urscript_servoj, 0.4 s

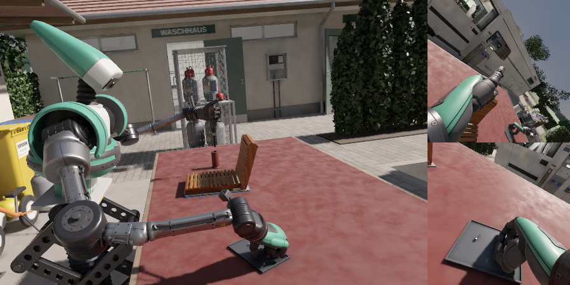R joints 29 56 -18 82 86 -58 -17, 548 -358 -3, -10 30 -95, 95 32 0, 0, tips 18 39 104, 19 54 106, 7 43 73, -10 40 64, -21 39 58. L joints 16 63 7 100 141 -49 22, 530 282 317, 0 -100 1, -100 0 0, 0, tips 67 -95 79, 22 -49 81, 5 -46 80, -12 -43 79, -29 -51 80. Torso joints 196. Base. Camera 358 -1040 481, 12 97 -22, 99 -14 -9
servoj([0.5055, 0.9760, -0.3090, 1.4396, 1.4954, -1.0172, -0.3027]) # right
rq_move(255) # right
set_thumb([0.018, 0.039, 0.104]) # right
set_index([0.019, 0.054, 0.106]) # right
set_middle([0.007, 0.043, 0.073]) # right
set_ring([-0.010, 0.040, 0.064]) # right
set_little([-0.021, 0.039, 0.058]) # right
servoj([0.2829, 1.0958, 0.1183, 1.7453, 2.4527, -0.8479, 0.3784]) # left
rq_move(255) # left
set_thumb([0.067, -0.095, 0.079]) # left
set_index([0.022, -0.049, 0.081]) # left
set_middle([0.005, -0.046, 0.080]) # left
set_ring([-0.012, -0.043, 0.079]) # left
set_little([-0.029, -0.051, 0.080]) # left
set_torso([0.196])
set_base([0.000, 0.000, 0.0000])

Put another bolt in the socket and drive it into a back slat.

servoj([0.5039, 0.9749, -0.3096, 1.4409, 1.4942, -1.0151, -0.3014]) # right
rq_move(254) # right
set_thumb([0.018, 0.043, 0.103]) # right
set_index([0.019, 0.050, 0.105]) # right
set_middle([0.007, 0.043, 0.069]) # right
set_ring([-0.010, 0.040, 0.060]) # right
set_little([-0.021, 0.039, 0.054]) # right
servoj([0.2840, 1.1006, 0.1178, 1.7470, 2.4506, -0.8473, 0.3800]) # left
set_thumb([0.065, -0.095, 0.079]) # left
set_index([0.022, -0.048, 0.077]) # left
set_middle([0.005, -0.046, 0.076]) # left
set_ring([-0.012, -0.042, 0.075]) # left
set_little([-0.029, -0.051, 0.079]) # left
set_base([0.000, 0.000, 0.0001])
